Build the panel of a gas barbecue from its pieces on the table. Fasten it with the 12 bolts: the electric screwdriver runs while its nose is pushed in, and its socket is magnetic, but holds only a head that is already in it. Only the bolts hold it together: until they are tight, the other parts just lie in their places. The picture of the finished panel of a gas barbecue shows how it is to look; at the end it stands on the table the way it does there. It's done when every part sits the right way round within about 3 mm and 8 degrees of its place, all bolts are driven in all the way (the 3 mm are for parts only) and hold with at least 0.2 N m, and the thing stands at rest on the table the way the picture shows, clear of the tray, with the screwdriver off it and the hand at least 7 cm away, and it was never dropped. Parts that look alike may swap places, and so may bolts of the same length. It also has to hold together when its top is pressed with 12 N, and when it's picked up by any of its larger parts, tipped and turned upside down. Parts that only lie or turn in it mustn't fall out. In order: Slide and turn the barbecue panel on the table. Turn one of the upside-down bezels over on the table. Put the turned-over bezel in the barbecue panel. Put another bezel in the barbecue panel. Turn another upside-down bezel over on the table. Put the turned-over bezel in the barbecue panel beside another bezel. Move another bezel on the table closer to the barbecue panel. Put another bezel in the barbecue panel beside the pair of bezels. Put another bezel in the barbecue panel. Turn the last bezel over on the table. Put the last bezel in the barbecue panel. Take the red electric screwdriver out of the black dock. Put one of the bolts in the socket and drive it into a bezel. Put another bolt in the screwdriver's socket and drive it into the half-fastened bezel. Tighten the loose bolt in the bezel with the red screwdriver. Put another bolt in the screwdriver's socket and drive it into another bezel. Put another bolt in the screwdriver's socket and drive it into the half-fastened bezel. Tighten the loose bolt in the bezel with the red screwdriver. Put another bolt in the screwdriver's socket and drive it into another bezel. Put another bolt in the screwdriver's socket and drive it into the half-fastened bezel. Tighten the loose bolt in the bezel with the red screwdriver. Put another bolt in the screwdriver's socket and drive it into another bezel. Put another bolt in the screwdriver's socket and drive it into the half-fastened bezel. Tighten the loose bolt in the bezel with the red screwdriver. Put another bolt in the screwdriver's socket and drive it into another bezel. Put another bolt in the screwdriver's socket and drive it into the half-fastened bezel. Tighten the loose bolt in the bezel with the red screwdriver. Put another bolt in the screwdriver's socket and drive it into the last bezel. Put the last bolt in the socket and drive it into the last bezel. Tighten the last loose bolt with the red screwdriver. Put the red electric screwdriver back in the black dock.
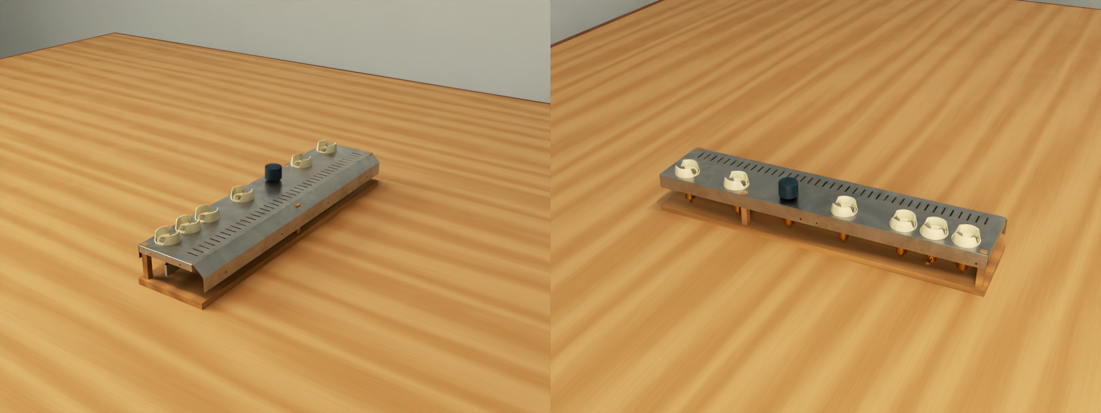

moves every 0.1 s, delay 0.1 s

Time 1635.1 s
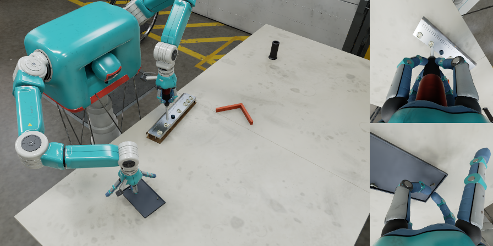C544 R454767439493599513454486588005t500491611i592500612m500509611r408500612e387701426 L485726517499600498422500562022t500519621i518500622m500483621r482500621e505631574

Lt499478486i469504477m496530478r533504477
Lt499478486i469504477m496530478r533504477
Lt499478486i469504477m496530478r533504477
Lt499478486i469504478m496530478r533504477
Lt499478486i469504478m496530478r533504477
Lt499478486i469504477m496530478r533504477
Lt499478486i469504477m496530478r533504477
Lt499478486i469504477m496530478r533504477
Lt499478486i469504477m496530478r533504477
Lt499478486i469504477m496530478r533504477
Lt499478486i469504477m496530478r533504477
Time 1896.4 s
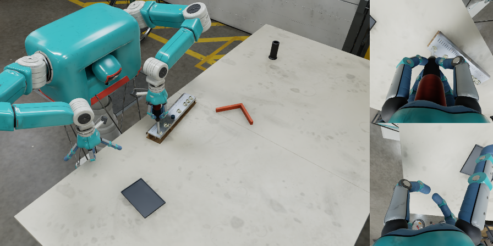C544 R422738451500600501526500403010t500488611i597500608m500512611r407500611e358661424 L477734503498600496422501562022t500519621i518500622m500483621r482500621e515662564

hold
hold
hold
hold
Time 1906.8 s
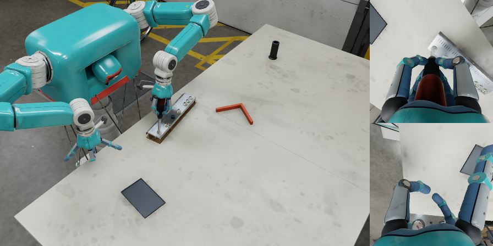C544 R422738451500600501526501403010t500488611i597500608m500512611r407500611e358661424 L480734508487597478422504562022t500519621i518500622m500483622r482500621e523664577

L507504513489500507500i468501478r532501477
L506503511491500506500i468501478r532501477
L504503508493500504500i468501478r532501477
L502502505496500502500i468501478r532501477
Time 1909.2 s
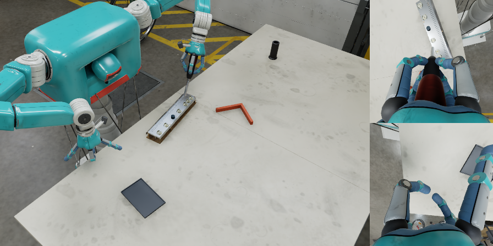C544 R422738451500600501526501403010t500488611i597500608m500512611r407500611e359660424 L511720559479590460403485517022t500519621i518500622m500483622r482500621e516660649

L526500541503487504500i468501478r532501477
L524501538504488504500i468501478r532501477
L520501533503489504500i468501478r532501477
L515501525502492503500i468501478r532501477
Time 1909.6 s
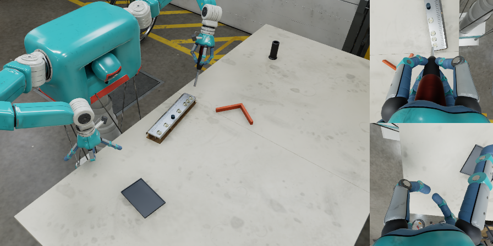C544 R422738451500600501526501403010t500488611i597500608m500512611r407500611e359660424 L522721576481590461402478498022t500519621i518500622m500483622r482500621e505658661

L509501516501495502500i468501478r532501477
L504499508i468501478r532501477
Li468501478r532501477
Li468501478r532501477
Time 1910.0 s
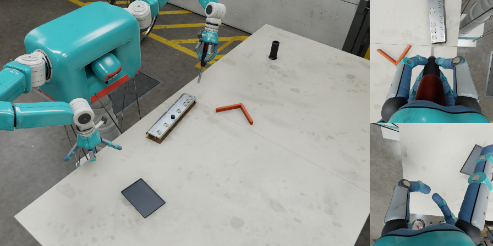C544 R422738451500600501526501403010t500488611i597500608m500512611r407500611e359660424 L526722582481590460403475491022t500519621i518500622m500483622r482500621e501657665

Li468501478r532501477
Li468501478r532501477
Li468501478r532501477
Li468501478r532501477
Li468501478r532501477 B500500498
R497498500 L500498498i468501478r532501477 B498500493
R493498499500502500500 L501498493500502500500i468501478r532501477 B495500483
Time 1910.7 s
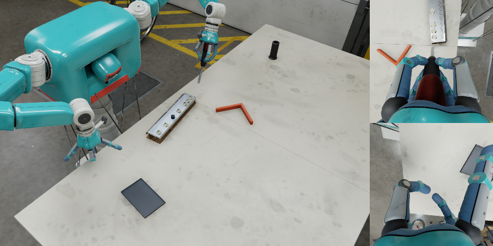C544 R421738451500600501526501403010t500488611i597500608m500512611r407500611e359660424 L526722582481590461403476492022t500519621i518500622m500483622r482500621e501657665

R487498499499503500500 L500497488500503500500i468501478r532501477 B493500473
R484499499499504500500 L500497484500504500500i468502478r532501477 B491499466
R484500498500504500500 L500498482500504500500i468502478r532501477 B489498458
R484499497501504500500 L499498482500503500500i468502478r532501477 B487498449
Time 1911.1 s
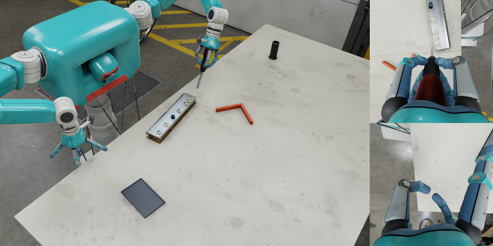C544 R406738453500600500514500401010t500488611i597500608m500512611r407500611e344660430 L525722569476590463403475504022t500519621i518500622m500483622r482500621e511659656

R483498499500503500500 L498497482500504499500i468502478r532501477 B486497440
R482498500500503500500 L497497482500504499500i468502478r532501477 B484495432
R482499499500504500500 L496498481500504500500i468502478r532501477e509501482 B482494423
R481499501500505500500 L494498481500504500500i468502478r532501477 B481494412
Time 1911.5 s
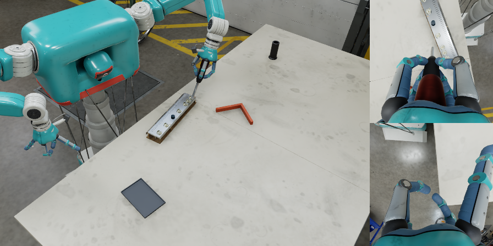C544 R379738458500600500495500400010t500488611i597500608m500512611r407500611e315660448 L520722549469590469406476523022t500519621i518500622m500483622r482500621e524660639

R480498502500505500500 L492497480500504500500i468502478r532501477 B480492404
R482498502500504500500 L492498482500504500500i468502478r532501477 B480491398
R484499503500503501500 L492498485500503500500i468502478r532501477 B480490392
R486499504500502501500 L492498488500502500500i468502478r532501477 B479488389
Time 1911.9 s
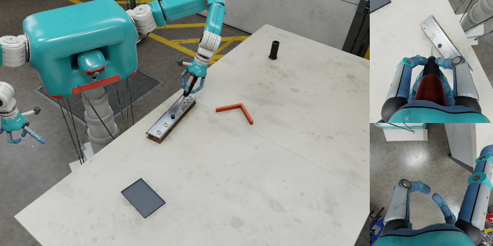C544 R346738474500600500468500405010t500488611i597500608m500512611r407500611e282660481 L505722524462590479415476547022t500519621i518500622m500483622r482500621e534661611

R489498503500502500500 L492498492499502500500i468502478r532501477 B480486390
R493498502 L494497497i468502478r532501477 B481484390
R497499499 L496498499i468501478r532501477 B482483391
R498499499 L497498500i468501478r532501477 B483482392
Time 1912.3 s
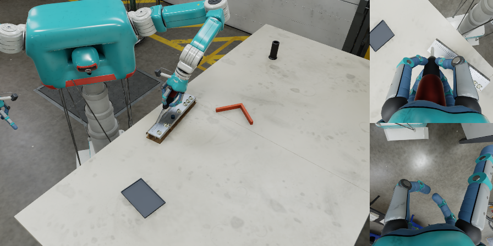C544 R318738499500600500444500417010t500488611i597500608m500512611r407500611e259660525 L485722505458590489430476568022t500519621i518500622m500483622r482500621e536662581

R498498499 L499498501i468501478r532501477 B483480396
R499498497500499500500 L500498503500499500500i468501478r532501477 B483478399
R501498496500498500500 L502498506500498500500i468501478r532501477 B485477405
R503499494500498500500 L505498506500498500500i468501478r532501477 B486475412
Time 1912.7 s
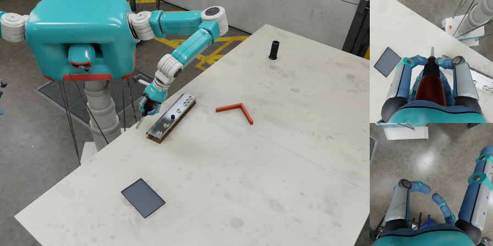C544 R301738523500600500428500430010t500488611i597500608m500512611r407500611e249660563 L466721495456590498446476580022t500519621i518500622m500483622r482500621e532662556

R503499493500498500500 L506498506500498500500i468501478r532501477 B487474417
R503498493500497500500 L507498508500497500500i468501478r532501477 B488472424
R504499491500497500500 L508498508500497500500i468501478r532501477 B490471433
R505499489500497500500 L511498509500497500500i468501478r532501477 B491469441
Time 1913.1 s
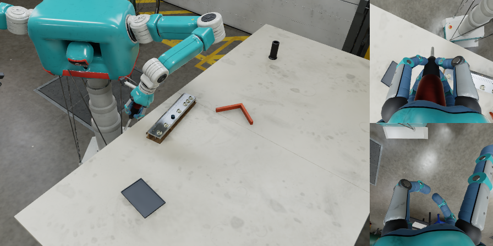C544 R294738538500600500421500439010t500488611i597500608m500512611r407500611e248660587 L454722492456590502455476586022t500519621i518500622m500483622r482500621e528661543

R506499487500496500500 L512498509500496499500i468501478r532501477 B493468456
R509498483500495500500 L517498512500495500500i468501478r532501477 B496467469
R510498481500494500500e503498475 L519498513500494500500i468501478r532501477 B497466484
R510499477500493500500 L522498514501493500500i468501478r532501477 B491465504
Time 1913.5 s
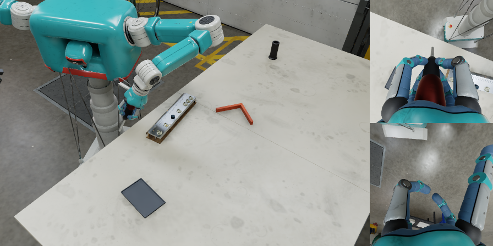C544 R292738544500600500418501442010t500488611i597500608m500512611r407500611e249661598 L450721491456590504459476588022t500519621i518500622m500483622r482500621e526660535

R514498477500493500500 L526498517501493500500i468501478r532501477 B482464514
R513496490499495501500 L520496517i468501478r532501477 B471468500
R504498500499499500500 L506496506499499500500i468501478r532501477 B461470500
R503499501 L502497501i468501478r532501477 B453471507
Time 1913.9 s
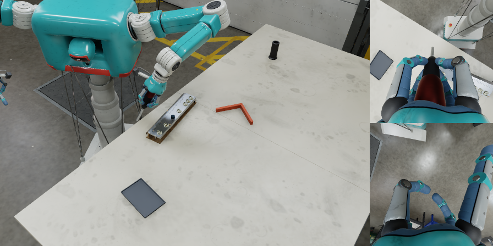C544 R302738537500600501429500429010t500489611i597500608m500512611r407500611e252661583 L467722510456590498445475580022t500519621i518500622m500483622r482500621e534659564

R507498498500499500500 L508498504500499500500i468501478r532501477 B446472513
R510498495499498500500 L512498507500498500500i468501478r532501477 B440474517
R510499495499498500500 L511498507500498500500i468501478r532501477 B434477519
R510499496500498500500 L510498506500498500500i468501478r532501477 B431479522
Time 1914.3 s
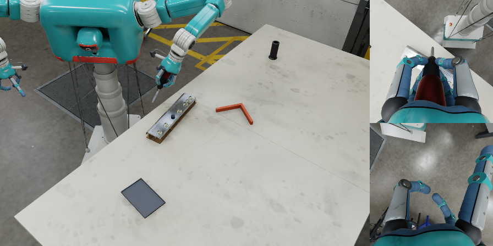C544 R315738549500600500438500421010t500489611i597500608m500512611r407500611e258661588 L482722544457590492436476572022t500519621i518500622m500483622r482500621e539658604

R510498498 L510498505i468501478r532501477 B429482524
R509498498500499500500 L509497504i468501478r532501477 B429484525
R507498499 L508497503500499499500i468501478r532501477 B431487524
R506499500 L506497501i468501478r532501477 B434489522
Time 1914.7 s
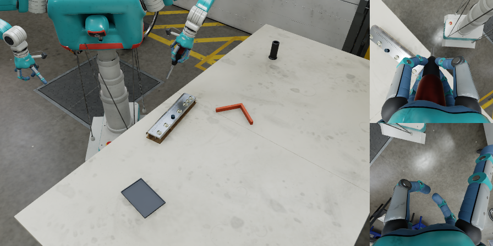C544 R329738569500600500451500413010t500489611i597500608m500512611r407500611e266661596 L495721589459590486425476562022t500519621i518500622m500483622r482500621e539658657

R504499501 L504498498500500500500i468501478r532501477 B438491521
R502499502 L502498497500501500500i468501478r532501477 B445493518
R499499502500501500500 L501498496500501500500i468501478r532501477 B452495512
R497499502500502500500 L499498493500502500500i468501478r532501477 B461496507
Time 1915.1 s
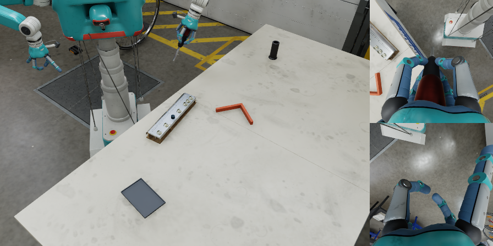C544 R338738588500600500461500408010t500489611i597500608m500512611r407500611e272661606 L500721625461590481419476553022t500519621i518500622m500483622r482500621e534658700

R495499504500503500500 L497498491500503500500i468501478r532501477 B470497502
R494499503 L497498490i468501478r532501477 B480497496
R493500503500502500500 L497498489500502500500i468501478r532501477 B490498491
R494499503500502500500 L497498492500502500500i468501478r532501477 B501498494
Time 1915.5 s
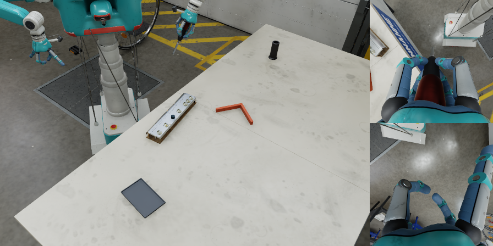C544 R336738599500600500461500408010t500489611i597500608m500512611r407500611e271661615 L499721636461590481419476553022t500519621i518500622m500483622r482500621e532658716

R499499500 L499499499i468501478r532501477 B512498504
R508499494501498500500 L506499508501498500500i468501478r532501477 B523498520
R517499490501495500500 L511499518501495500500i468501478r532501477 B533499537
R523499488500493500500 L513498524500493500500i468501478r532501477 B542501553
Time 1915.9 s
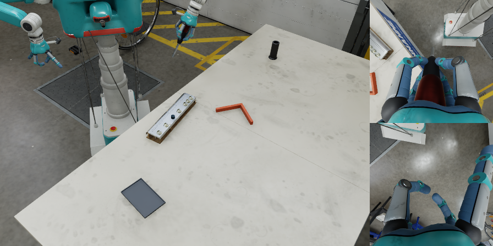C544 R338738592500600500461500408010t500489611i596500608m500512611r407500611e270661613 L501721629461590481419476553022t500519621i518500622m500483622r482500621e533658709

R524499489500493500500 L513498527500493500500i468501478r532501477 B550503562
R520499492500495500500 L510498522500495500500i468501478r532501477 B557505565
R514499495500497500500 L507498514500497500500i468501478r532501477 B563506567
R508498498500498500500 L504499508500498500500i468501478r532501477 B566508566
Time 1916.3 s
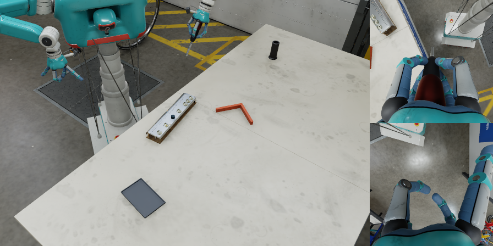C544 R368738561500600500483500401010t500489611i597500608m500512611r407500611e295663572 L517721635466590472409476533022t500519621i518500622m500483622r482500621e529656719

R504498501 L503499503i468501478r532501477 B568509563
R500499503500501500500 L503498498500501500500i468501478r532501477 B568510554
R494499503500502500500 L502498492500503500500i468501478r532501477 B567511544
R490499503500503500500 L502498487500503500500i468501478r532501477 B563511534
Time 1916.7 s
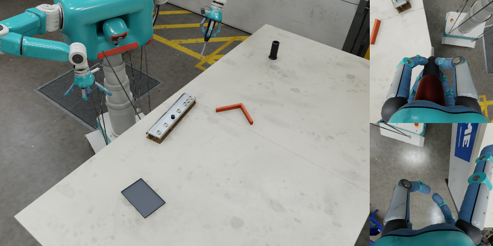C544 R404738531500600501505501400010t500489611i597500608m500512611r407500611e332663525 L534721635473590466404476513022t500519621i518500622m500483622r482500621e525656721

R487499503500504500500e489495504 L503498484500504500500i468501478r532501477 B557512526
R487498504500504500500 L502497486500504500500i468501478r532501477 B549512519
R489497503499504500500 L502497487500504500500i468501478r532501477 B541513511
R488498503500504500500 L502497488500503500500i468501478r532501477 B531514504
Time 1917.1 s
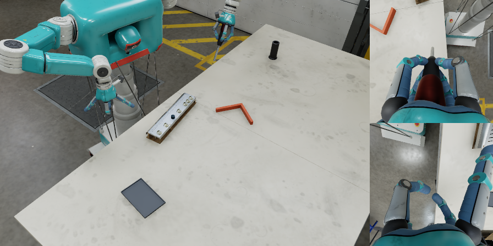C544 R428738511500600501513501401010t500489611i597500608m500512611r407500611e360661495 L550722626475590464403476505022t500519621i518500622m500483622r482500621e533656711

R487498502500504500500 L501497488500503500500i468501478r532501477 B521514496
R486498504500503499500 L500497489500503500500i468501478r532501477 B510515488
R486498503500503499500 L500497488499504499500i468501478r532501477
R489498502500503500500 L499497490499503499500i468501478r532501477
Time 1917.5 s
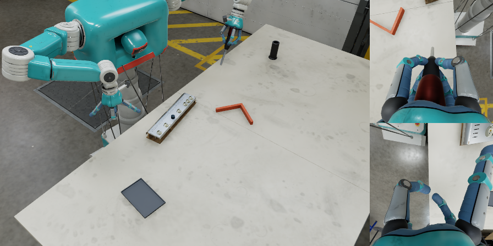C544 R431738505500600501510501400010t500489611i597500608m500512611r407500611e367661484 L556722616474590465403475508022t500519621i518500622m500483622r482500621e541658702

R498498501499501500500 L499498500500500500500i468501478r532501477
R506499500500498500500 L500498508500498500500i468501478r532501477
R507499500500498500500 L499498509500498500500i468501478r532501477
R503499500500499500500 L498498506i468501478r532501477
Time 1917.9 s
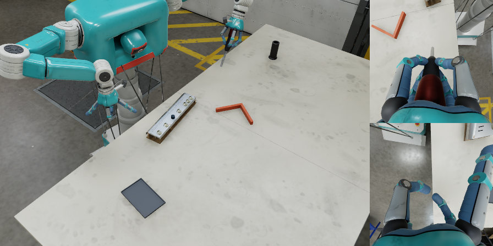C544 R429738506500600501508501400010t500489611i597500608m500512611r407500611e363661486 L556721615474590465403476509022t500519621i518500622m500483622r482500621e544658699

R501498500 L499498503i468501478r532501477
R501498500 Li468501478r532501477
Lt500479487i468501478r532501477
Li468501478r532501477
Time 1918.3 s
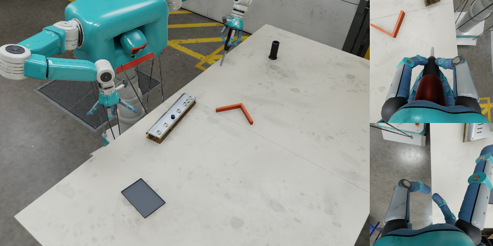C544 R430738506500600500508500400010t500489611i597500608m500512611r407500611e364661486 L556722616474590465403476509022t500519621i518500622m500483622r482500621e543658700

Li468501478r532501477 B500500500
Li468501478r532501477
R500499500 Li468501478r532501477
Li468501478r532501477
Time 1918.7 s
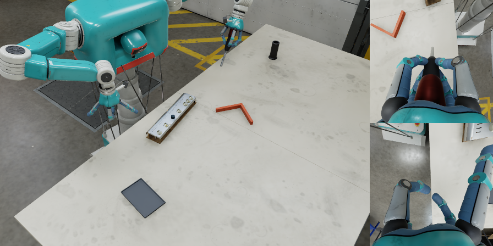C544 R431738505500600501508501400010t500489611i597500608m500512611r407500611e365661486 L556722615474590465403476509022t500519621i518500622m500483622r482500621e543658699

Li468501478r532501477
Li468501478r532501477
L500498500i468501478r532501477
Li468501478r532501477
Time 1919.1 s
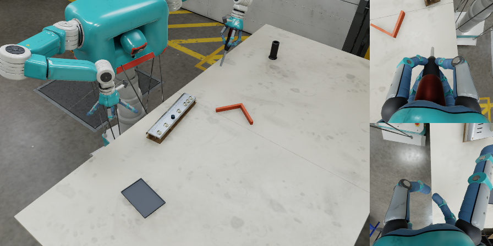C544 R430738506500600500508500400010t500489611i597500608m500512611r407500611e364661486 L556722615474590465403476509022t500519621i518500622m500483622r482500621e543658700

L499498501i468501478r532501477
Li468501478r532501477
Li468501478r532501477
Li468501478r532501477
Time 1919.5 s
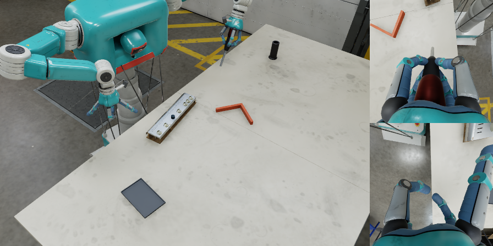C544 R430738506500600500508500400010t500489611i597500608m500512611r407500611e364661486 L556722616474590465403476509022t500519621i518500622m500483622r482500621e543658700

Li468501478r532501477
Li468501478r532501477
Li468501478r532501477
Li468501478r532501477
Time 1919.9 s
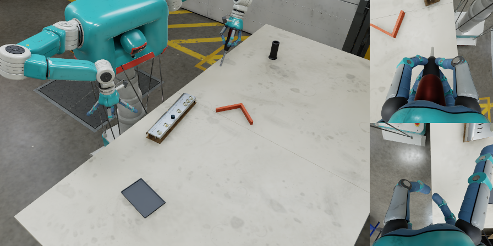C544 R430738506500600500508500400010t500489611i597500608m500512611r407500611e364661486 L556722616474590465403476509022t500519621i518500622m500483622r482500621e543658700

Li468501478r532501477
Li468501478r532501477
Li468501478r532501477
Li468501478r532501477
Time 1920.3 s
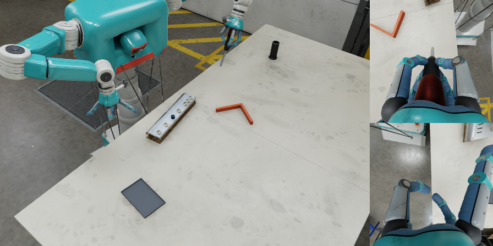C544 R430738506500600500508500400010t500489611i597500608m500512611r407500611e364661486 L556722616474590465403476509022t500519621i518500622m500483622r482500621e543658700

Li468501478
Li468501478
Li468501478
L501497501500499500500i468501478
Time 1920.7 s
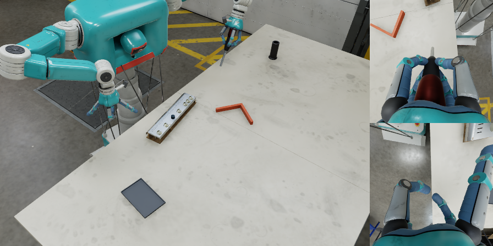C544 R430738506500600500508500400010t500489611i597500608m500512611r407500611e364661486 L556722616474590465403476509022t500519621i518500622m500483622r482500621e543658700

L504495503501497500500i468501478
L510493507503494501500i468501478
L519489512506489502500i468501478
L526487516508485502500
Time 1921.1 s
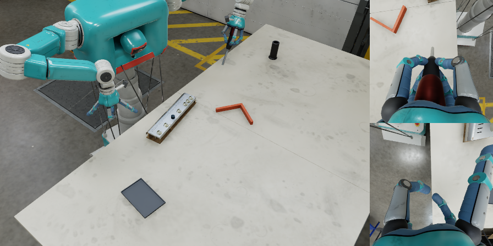C544 R430738506500600500508500400010t500489611i597500608m500512611r407500611e364661486 L559720618475591466403474501022t500519621i518500622m500483622r482500621e543657700

L531486519509481502500
L535486521509478502500
L537486522510477501500
L537487521510477501500
